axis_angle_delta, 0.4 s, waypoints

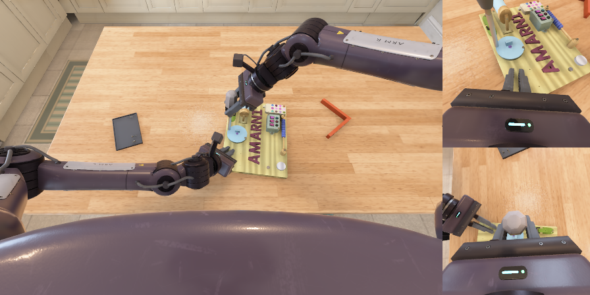R 526 -26 152, 0 59 -81, 100 0 0, 34. L 428 -28 36, 62 -44 -65, -58 -82 0, 9. Base. Head 0 62. Camera 119 0 649, 47 0 -88, 0 -100 0

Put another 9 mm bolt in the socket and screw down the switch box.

right position: -0.1 -0.1 0.1; rotation: -0.90 0.41 -0.15 0.7; gripper: 0.0
left position: 0.0 0.1 -0.8; gripper: 1.0
base: 0.0 0.0 0.0
head: 0.0 -0.2
